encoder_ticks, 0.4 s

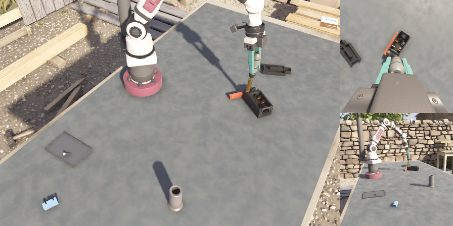R joints 18 28 98 -25 51 30, 424 -176 167, 14 -20 -97, -81 -58 0, 30. Camera -66 -1007 880, 13 67 -73, 98 -18 0
2256,2363,3162,1759,2631,2395,30

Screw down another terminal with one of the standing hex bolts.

2256,2370,3164,1760,2623,2399,0
